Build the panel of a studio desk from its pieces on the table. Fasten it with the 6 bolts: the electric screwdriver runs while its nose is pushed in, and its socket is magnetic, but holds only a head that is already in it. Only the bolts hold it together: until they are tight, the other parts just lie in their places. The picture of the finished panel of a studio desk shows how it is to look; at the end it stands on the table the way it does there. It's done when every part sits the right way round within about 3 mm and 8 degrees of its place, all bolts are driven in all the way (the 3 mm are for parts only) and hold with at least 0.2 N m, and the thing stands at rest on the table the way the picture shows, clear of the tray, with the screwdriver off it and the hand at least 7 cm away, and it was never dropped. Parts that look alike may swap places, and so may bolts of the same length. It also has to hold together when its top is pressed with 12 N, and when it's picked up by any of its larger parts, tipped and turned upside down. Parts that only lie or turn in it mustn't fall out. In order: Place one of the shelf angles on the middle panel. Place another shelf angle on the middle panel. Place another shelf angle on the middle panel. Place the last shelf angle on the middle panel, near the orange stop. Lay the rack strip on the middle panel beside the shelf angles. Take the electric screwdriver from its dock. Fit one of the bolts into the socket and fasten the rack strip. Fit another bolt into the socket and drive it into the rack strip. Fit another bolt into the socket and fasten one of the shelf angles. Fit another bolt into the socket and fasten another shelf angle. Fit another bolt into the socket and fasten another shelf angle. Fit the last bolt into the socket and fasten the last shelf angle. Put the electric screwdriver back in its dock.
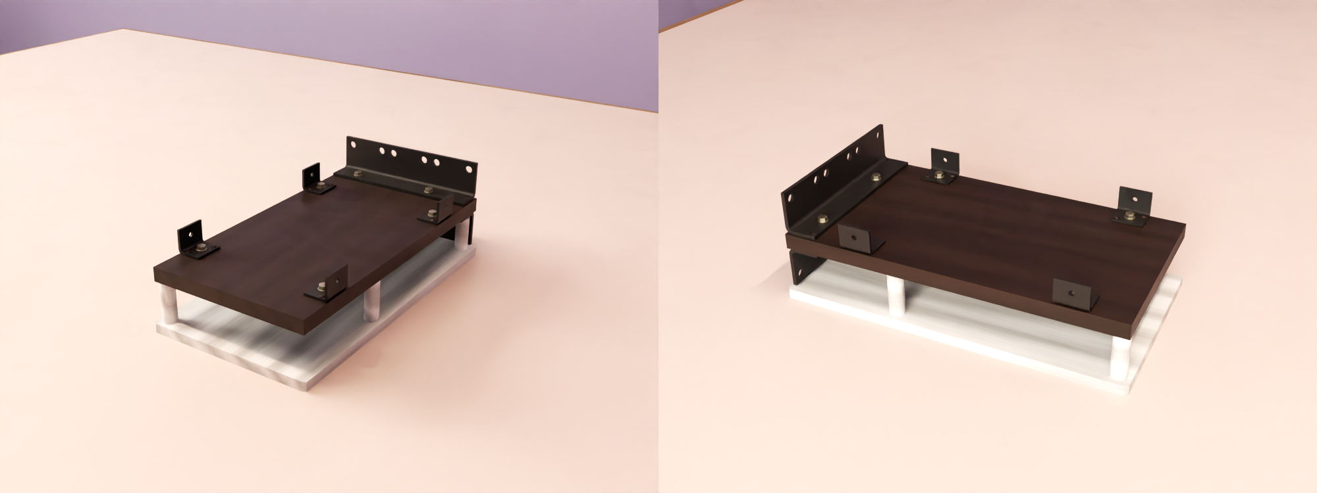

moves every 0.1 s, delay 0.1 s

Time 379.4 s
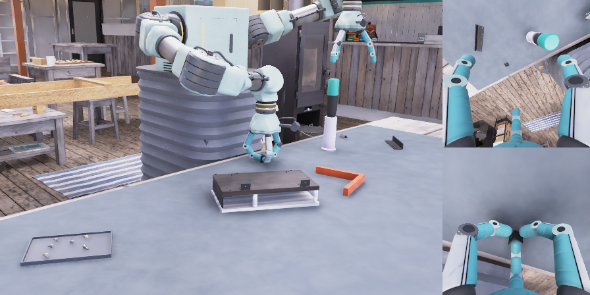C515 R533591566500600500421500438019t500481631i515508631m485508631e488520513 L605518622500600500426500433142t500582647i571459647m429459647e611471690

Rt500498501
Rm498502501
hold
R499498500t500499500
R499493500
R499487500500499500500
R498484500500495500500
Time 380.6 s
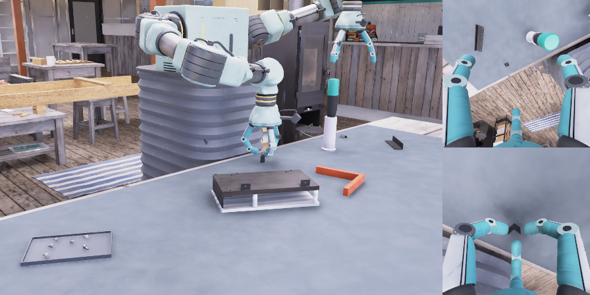C515 R533585565500600500433500426030t500477632i520511633m480512633e489514511 L605518622500600500426500433142t500582647i571459647m429459647e611471690

R498499499500477500500
R498499498500477500500t500499500
R498498498500478500500
R497498498500478500500
R497498499500478500500
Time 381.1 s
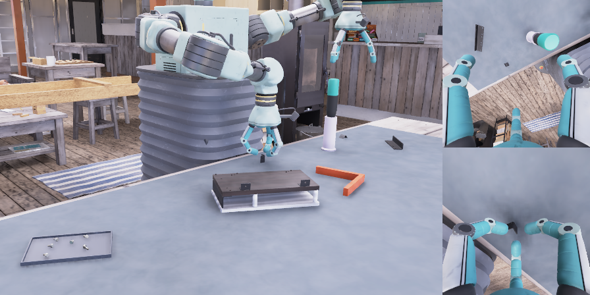C515 R532585564500600500463500407031t500476632i520512633m479512633e490509511 L605518622500600500426500433142t500582647i571459647m429459647e611471690

R497499499500477500500i501500500m499501500
R498499499500477500500
R499498498500478500500
R499498498500478500500
R498498498500478500500t500499500i500501500
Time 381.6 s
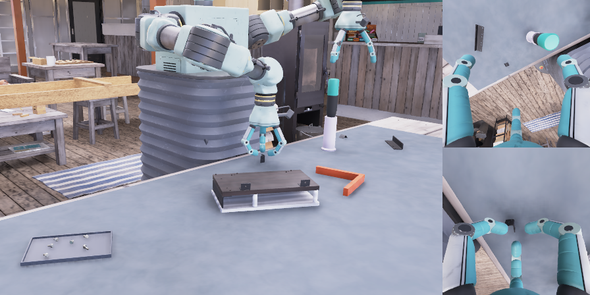C515 R532585564499600500498500400033t500476632i521512633m479512633e491505511 L605518622500600500426500433142t500582647i571459647m429459647e611471690

R497499499500477500500
R498499499500478500500
R498499499500481500500
R498498499500484500500e499498499
hold
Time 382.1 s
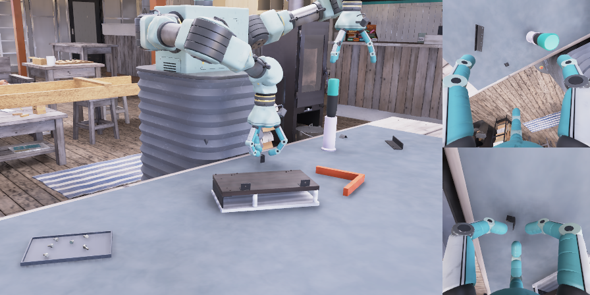C515 R531585563499600500531500405033t500475632i521513633m479512633e492501511 L605518622500600500426500433142t500582647i571459647m429459647e611471690

hold
R499499500500499499500
hold
hold
hold
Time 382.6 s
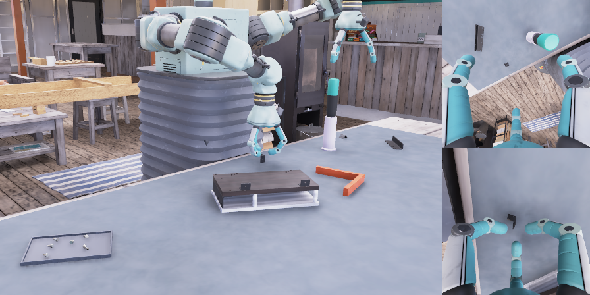C515 R531584563500600500539500408034t500475632i521513633m479512633e491501511 L605518622500600500426500433142t500582647i571459647m429459647e611471690

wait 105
R499501500500498500500t500501500i499499499m501499499
R500504501500493500500t500503499i496497498m504498498
R501508501500489500500t500505498i494496496m507496496
R501509502500487500500t500506497i492495495m509495495
R502508502500489500500t500506498i493496497
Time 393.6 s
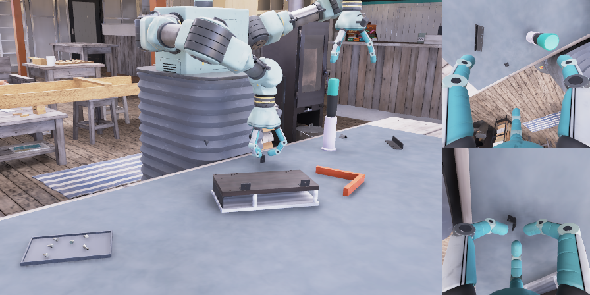C515 R532586563500600500545500411027t500478631i518510631m482511631e492501511 L605518622500600500426500433142t500582647i571459647m429459647e611471690

R503504503i495497498m505497498
R505500505t500503500i496498500m503498500
R507498507t500503500i497498500m503498500
R508499507t500504499i497498500m503498500
R508501505t500504499i497498499m504498499
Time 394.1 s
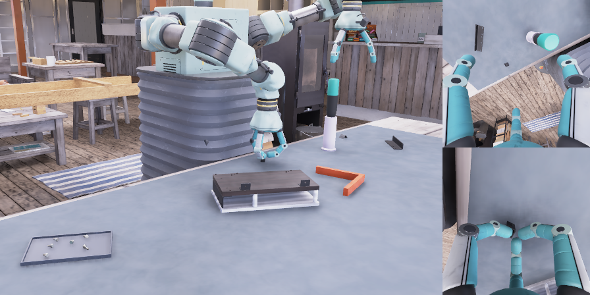C515 R534588565500600500554500416010t500484630i510506628m490506628e495502513 L605518622500600500426500433142t500582647i571459647m429459647e611471690

R505501503t500504499i497498499
R503500502t500503500i497499500m503499500
R500499501501500500500t500501501i499500501m501500501
R498498501502500501500t500497502i503502503m497502503
R497497501503500502500t500490503i510506504m490506504
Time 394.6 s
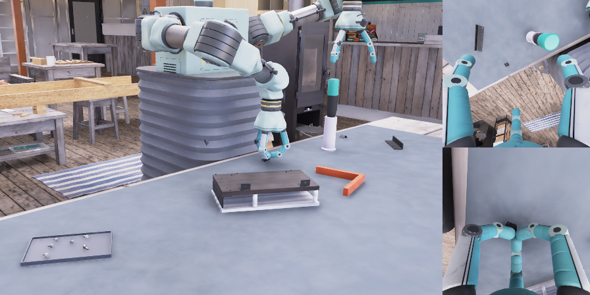C515 R537589566499600500554500416003t500489629i508504628m493505628e497503515 L605518622500600500426500433142t500582647i571459647m429459647e611471690

R497497501504500502500t500488503i512507504m488507504
R498498501503500502500
R498498501502500501500
Rt500499500
hold
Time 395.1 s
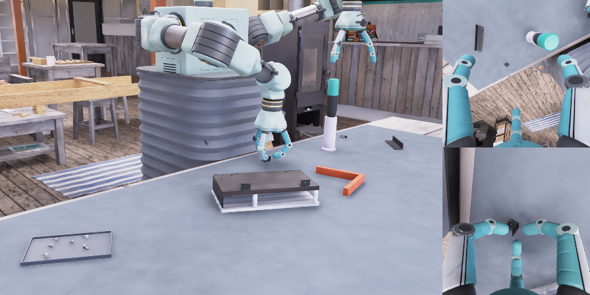C515 R536588567497600505554506416029t500477633i519511633m481511633e496503514 L605518622500600500426500433142t500582647i571459647m429459647e611471690

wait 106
R499501500499500499500
R498503501498500498500
R498504501497500498500
R498504501496500498500
R499503500497500498500
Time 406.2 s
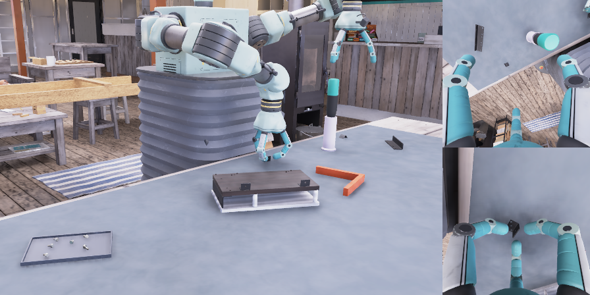C515 R536589567498600503554503416030t500477633i520511633m480512633e497504514 L605518622500600500426500433142t500582647i571459647m429459647e611471690

hold
hold
hold
Rt500503500i497499500m502498500
Rt500506500i495497500m504497500
Rm504497500
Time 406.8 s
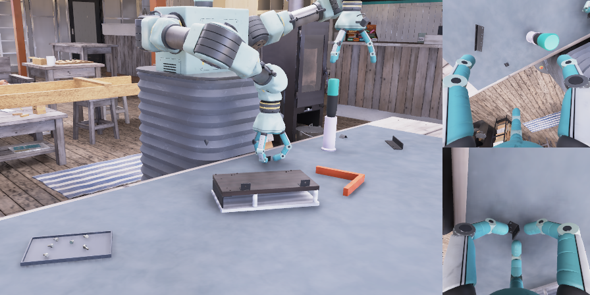C515 R536590567500600500554500416029t500477633i520511633m481511633e497504515 L605518622500600500426500433142t500582647i571459647m429459647e611471690

Rt500504500i495497500m505497500
Rt500503500i495497500m505498500
Rt500503500i495497500m505498500
Rt500504500i495497500m505497500
Rt500504500i495497500m505497500
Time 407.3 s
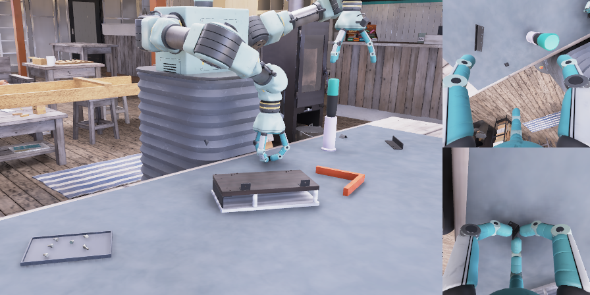C515 R536590567500600500554500416013t500484633i512507633m487508633e497504515 L605518622500600500426500433142t500582647i571459647m429459647e611471690

Rt500504500i495497500m505497500
Rt500505500i495497499m505497499
Rt500505500i495497499m505497499
Rt500501498i497498497m503498497
Rt500503496i494496494m506496494
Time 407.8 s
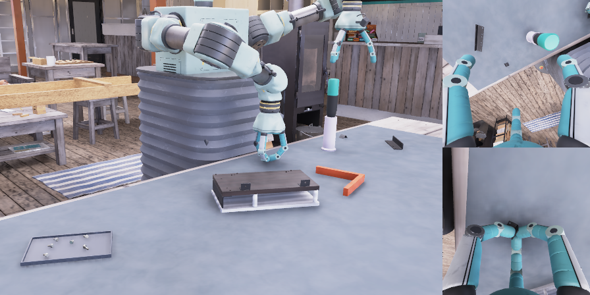C515 R536590567500600500554500416002t500490633i507504634m493504634e497504515 L605518622500600500426500433142t500582647i571459647m429459647e611471690

Rt500505494i491494491m509494491
Rt500506496m508495493
Ri491495493m508495494
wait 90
R498494500
R498487500
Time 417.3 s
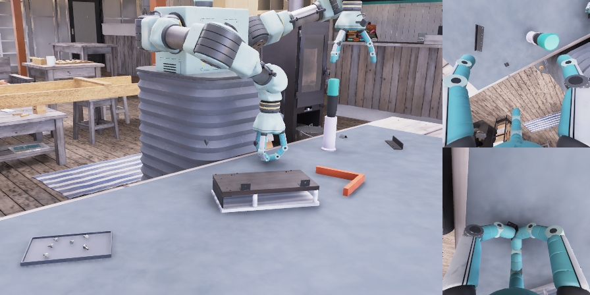C515 R536590567500600500554500416000t500489632i506503632m494504632e497504515 L605518622500600500426500433142t500582647i571459647m429459647e611471690

R498476498
R497466495
R494457488500502500500
R491452482500506500500
R489458477500516500500
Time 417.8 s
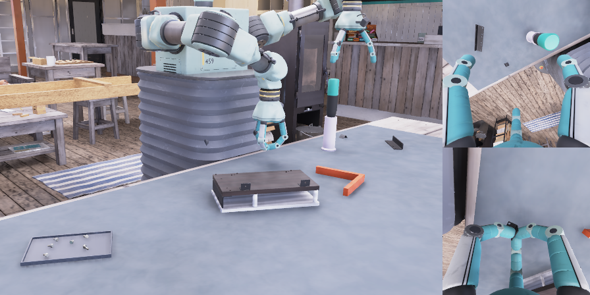C515 R535579565500600500553500415000t500489632i506503632m494504632e495496513 L605518622499600500426500433142t500582647i571459647m429459647e611471690

R487469476500527501500
R488481477500535501500
R490488479500537501500
R491493481500537500500
R491496482500537500500
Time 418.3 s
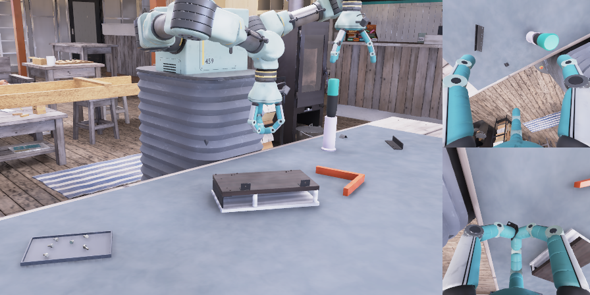C515 R531566555499600500516501401000t500489632i506503632m494504632e483488507 L605518622500600500426500433142t500582647i571459647m429459647e611471690

R490498482499538500500
R491498482499538500500
R491499482499538500500
R491499483500537500500
R491498482500537500500
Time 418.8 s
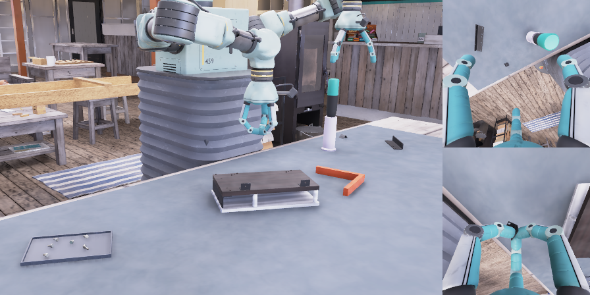C515 R527566547499600500459500409000t500489632i506503632m494504632e474491504 L605518622500600500426500433142t500582647i571459647m429459647e611471691

R492498483500537500500
R491498483499537500500
R491499483499537500500
R490499483499538500500
R490500482500538500500
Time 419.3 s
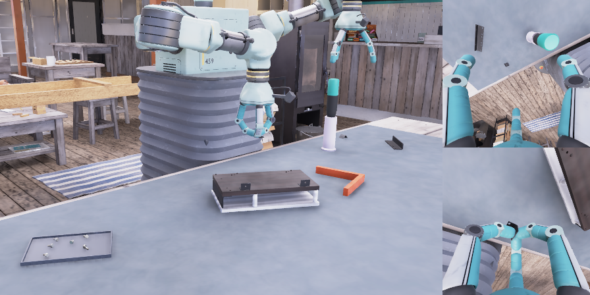C515 R524565539499600500416500446000t500489632i506503632m494504632e465495502 L605518622500600500426500433142t500582647i571459647m429459647e611471691

R490499483500538500500
R491499483500537500500
R491499483499537500500
R491499482499537500500
R491499483499537500500
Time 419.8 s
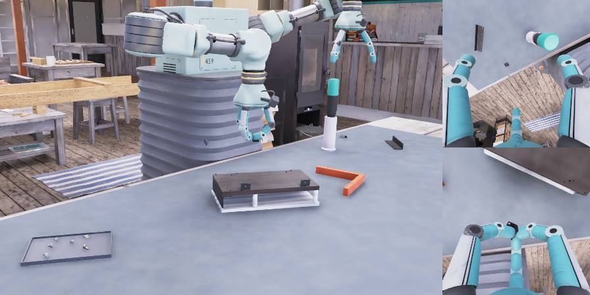C515 R520565531499600500400499503000t500489632i506503632m494503632e457499500 L605518622500600500426500433142t500582647i571459647m429459647e611471691

R491499483500537500500
R491499483500537500500
R492499483499538500500
R491500483499538500500
R491500483499538500500
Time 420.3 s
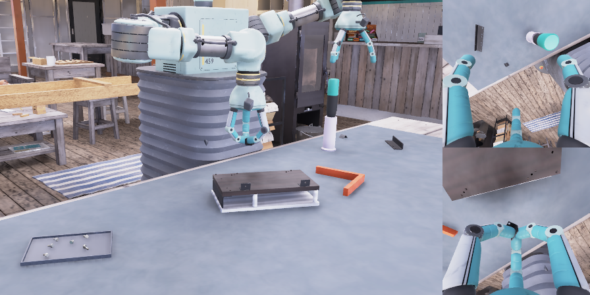C515 R516565523499600500418499558000t500489632i506503632m494503632e450502500 L605518622500600500426500433142t500582647i571459647m429459647e611471691

R490501481500537499500
R490502481500537499500
R489505480499535500500
R489508479499533500500
R489512479499524500500
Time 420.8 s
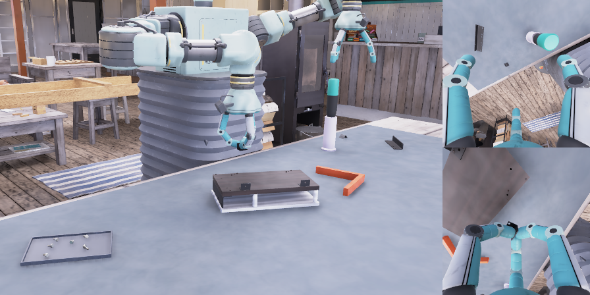C515 R512567514500600500463500593000t500489632i506503632m494503632e444505500 L605518622500600500426500433142t500582647i571459647m429459647e611471691

R491516480500514500500
R493517484500506500500
R494516488
R496510493
hold
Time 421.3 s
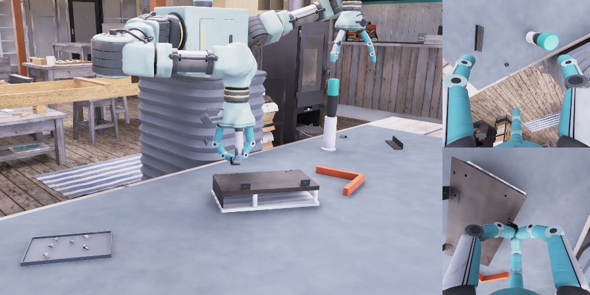C515 R509574506499600500486500599000t500489632i506503632m494503632e439510501 L605518622500600500426500433142t500582647i571459647m429459647e611471691

R499500500
hold
R499499501
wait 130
R499502500501499500500
R499506501503498501500
R499508501504497501500
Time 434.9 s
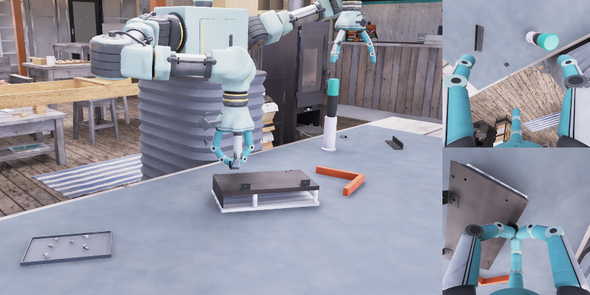C515 R508575505499600500486500599000t500489632i506503632m494503632e439510501 L605518622500600500426500433142t500582647i571459647m429459647e611471691

R500507501
R499504501502498500500
R499502501
R499501501
R499501501
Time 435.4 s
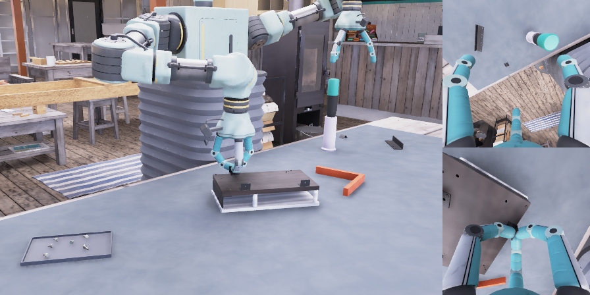C515 R508578505498600504482496598000t500489632i506503632m494503632e439512501 L605518622500600500426500433142t500582647i571459647m429459647e611471691

hold
hold
hold
R499500501
hold
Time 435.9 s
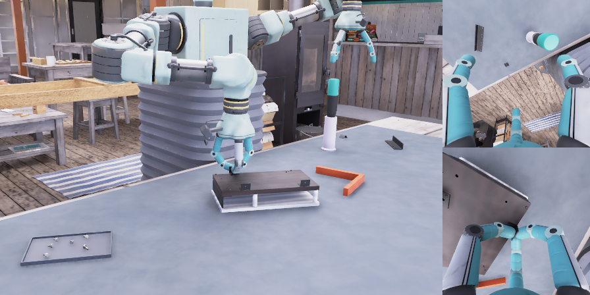C515 R508579505498600504482496598000t500489632i506503632m494504632e439512501 L605518622500600500426500433142t500582647i571459647m429459647e611471691

hold
hold
hold
hold
hold
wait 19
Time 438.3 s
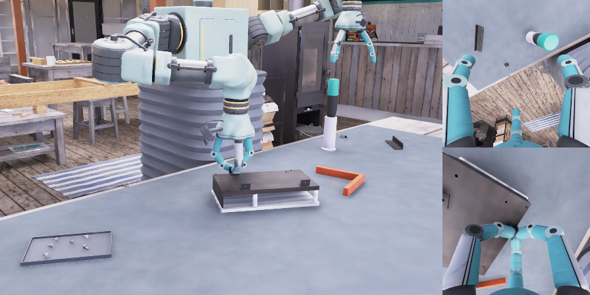C515 R508579505498600504482496598000t500489632i506503632m494503632e439512501 L605518622500600500426500433142t500582647i571459647m429459647e611471691

hold
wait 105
Rt500504498i495497496m505497496
Rt500501500i499499500m501499500
R499499500t500499500i501501500m499501500
Rt500497500i502501500m498501500
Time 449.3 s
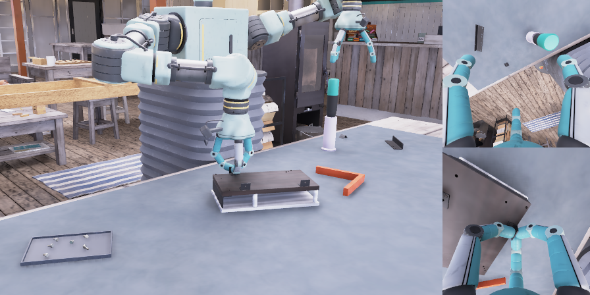C515 R508579505498600504482496598001t500489632i506503633m494504632e439512501 L605518622500600500426500433142t500582647i571459647m429459647e611471691

Ri502501499m498501499
Rt500498500
Ri502501500m498501500
Rt500501500i503502500m497501500
Rt500499501i504503501m496502501
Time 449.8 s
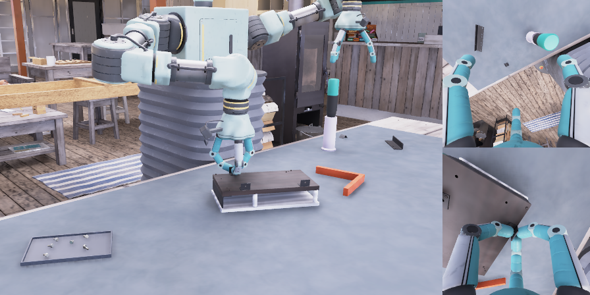C515 R508579505498600504482496598007t500486632i509505632m491505632e439512501 L605518622500600500426500433142t500582647i571459647m429459647e611471691

hold
R499498501t500495501i506503501m494504501
R499497501t500495500
R499496501t500495500i505503500m495503500
R499496501t500494500i506504500m494503500
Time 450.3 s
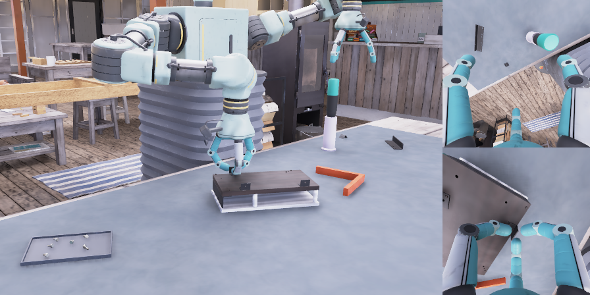C515 R508579505498600504482496598020t500482633i515509633m485509633e439512501 L605518622500600500426500433142t500582647i571459647m429459647e611471691

R499495501t500495500
R500494501
R500493501
R500492501
R499492500
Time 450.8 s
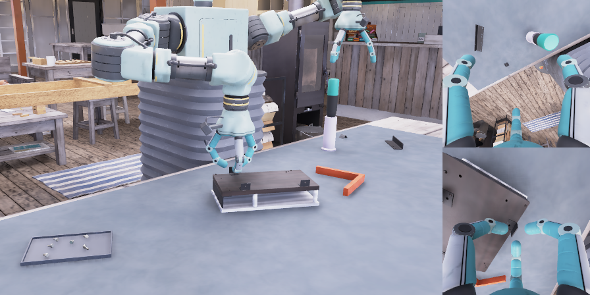C515 R508577505498600504482496598031t500476633i521512633m479512633e439511501 L605518622500600500426500433142t500582647i571459647m429459647e611471691

hold
hold
hold
R500499501
hold
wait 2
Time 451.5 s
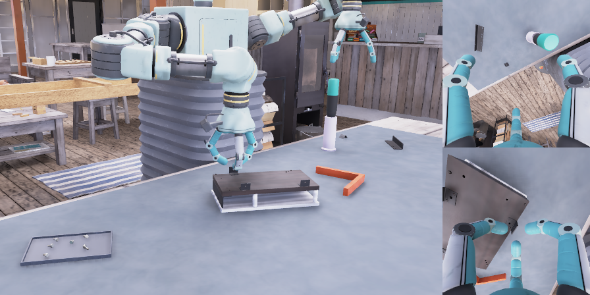C515 R508575505498600504482496598032t500476633i521512633m479512633e439510501 L605518622500600500426500433142t500582647i571459647m429459647e611471691

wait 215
R499496501
R498490501
R493480502
R485469504
R476460505
R468455507499500500500
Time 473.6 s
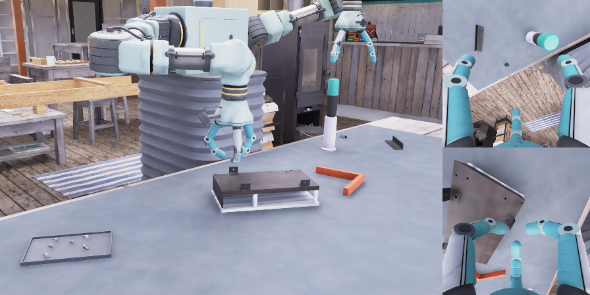C515 R506570506499600504482496598032t500476633i521512633m479512633e437507501 L605518621500600500426500433142t500582647i571459647m429459647e611471691

R464453508
R463452508498500500500
R464453508498500499500
R466456507
R471463506499500499500
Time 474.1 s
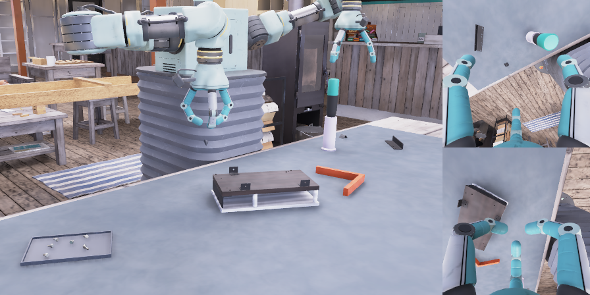C515 R491549509499600501482499598032t500476633i521512633m479512633e422497504 L605518622500600500426500433142t500582647i571459647m429459647e611471691

R478472504
R486483503
hold
hold
hold
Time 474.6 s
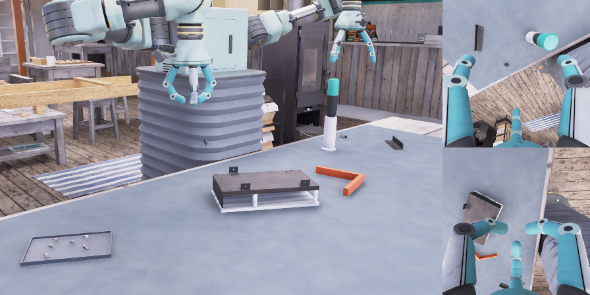C515 R482538510501600500482500598032t500476633i521512633m479512633e413492507 L605518622500600500426500433142t500582647i571459647m429459647e611471690

hold
hold
hold
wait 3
B500495496
B501484486
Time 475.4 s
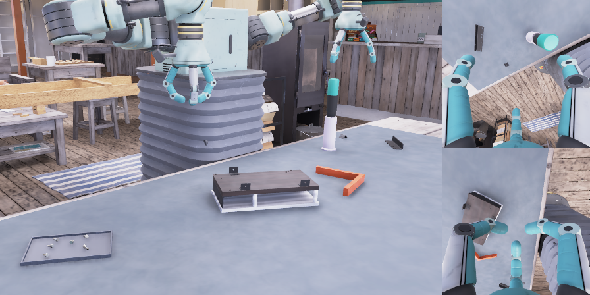C515 R482538510500600501482499598032t500476633i521512633m479512633e413492507 L605518621500600500426500433142t500582647i571459647m429459647e611471690

B501468473
B502455461
B502447454
B501445452
B501448456
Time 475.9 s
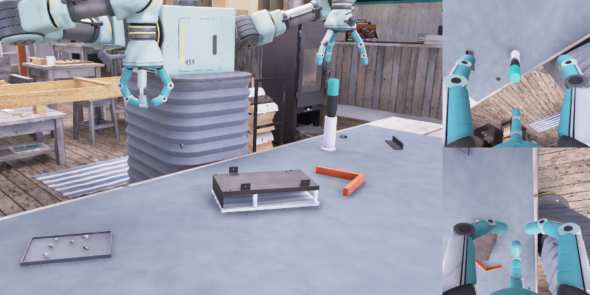C515 R452539497500600501494499600032t500476633i521512633m479512633e387492503 L587517592500600500418500442142t500582647i571459647m429459647e604471664

B501458465
B501473477
R505496504499500501500 B500489490
hold
hold
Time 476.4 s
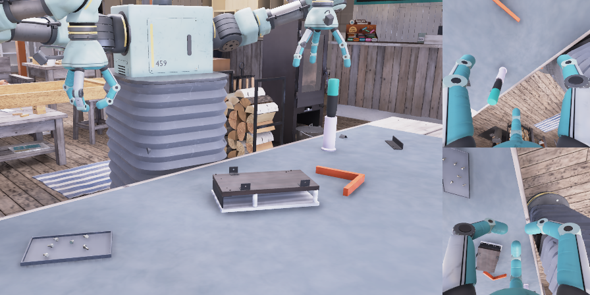C515 R428538490501600500503500600032t500476633i521512633m479512633e361492501 L571517573500600500414500450142t500582647i571459647m429459647e593472640

R500499501
hold
hold
hold
hold
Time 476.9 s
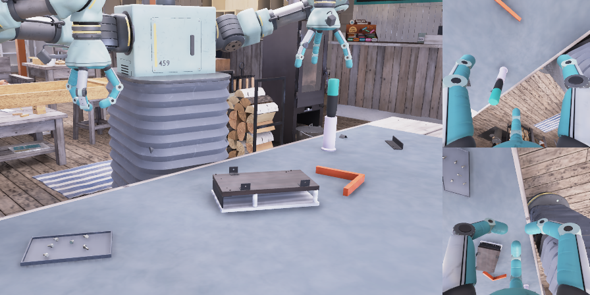C515 R429538490500600500503500600032t500476633i521512633m479512633e361492501 L572517573500600500414500450142t500582647i571459647m429459647e593471639

hold
hold
hold
hold
hold
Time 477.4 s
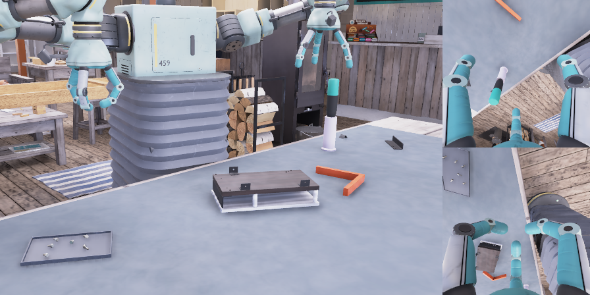C515 R429538490500600500503500600032t500476633i521512633m479512633e361492501 L572518573500600500414500450142t500582647i571459647m429459647e593471639

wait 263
L502501500500499500500t500498501i497502501m503502501
L507505499500497500500t500489504i486508505m514508505
L515513498500493500500t500481505i475514506m525514506
L525522496500488500500t500472504i463521504m537521504
L532528495501484500500t500481502i475515502m525515502
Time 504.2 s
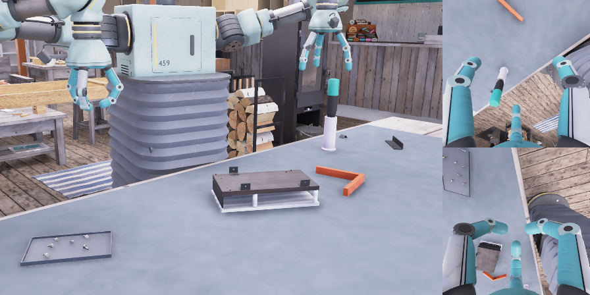C515 R429538490500600500503500600032t500476633i521512633m479512633e361492501 L574520573500600500415500447123t500572650i559466651m441466651e593472639

L535531493501482500500t500482499i477514497m523514497
L535532492501482500500t500492497i492505496m508505496
L535533492501482500500t500483494i479512486m521512486
L536533494501481500500t500481491i486508489m514508489
L538533496500480500500t500471489i479512486m521512486
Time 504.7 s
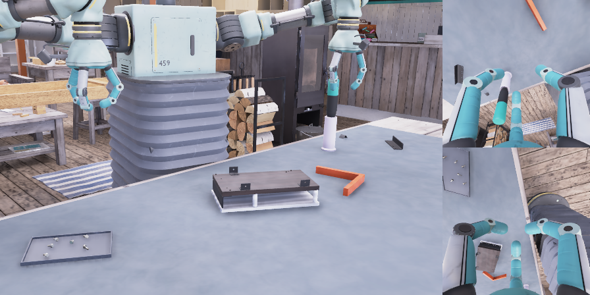C515 R429538490500600500503500600032t500476633i521512633m479512633e361492501 L590534569499600502432501426052t500544649i525486647m475486647e595479638

L539532500500479500500t500482492i491505489m509505489
L539530507501479500500t500505497i513492494m487492494
L538526516501479499500t500509495i516491498m484491498
L537522525501479499500
L537519533501478499500i505497500m495497500
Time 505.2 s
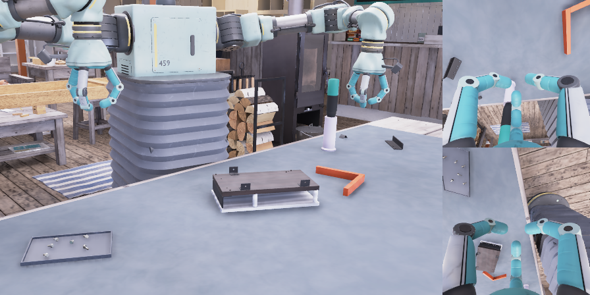C515 R429538490500600500503500600032t500476633i521512633m479512633e361492501 L607548570497600503459502409032t500527639i519489633m481489633e596486638

L537518539501478499500t500501498
L536517542501478499500t500500498
L534515544502479500500
L529513546502479500500
L522512549502479499500
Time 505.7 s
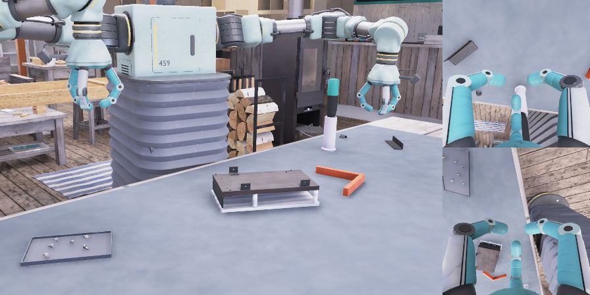C515 R429538491500600500503500600032t500476633i521512633m479512633e361492501 L624557587496600504492504400040t500528633i524486633m476486633e596492648

L512511552502478499500
L502509554502478499500
L491508556502479499500
L482507556502480499500
L476507556502481499500
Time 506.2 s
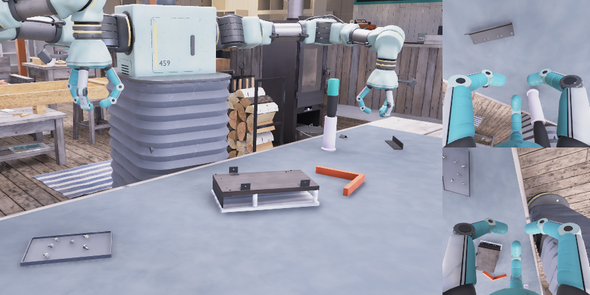C515 R429538491500600500503500600032t500476633i521512633m479512633e361492501 L629562610496600506526507404040t500528633i524486633m476486633e591497664

L474508555502481499500e473520548
L475510551502483500500
L477513544501485500500
L481516535501489500500e478514527
L485520527501492500500
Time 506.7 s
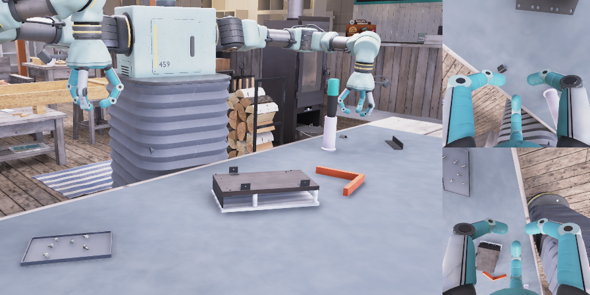C515 R429538491500600500503500600032t500476633i521512633m479512633e361493501 L619567633495600507551508415040t500528633i524486633m476486633e579505686

L489525518501495500500
L493529513
L496528508500499500500
L498523506
L498515504e499506500
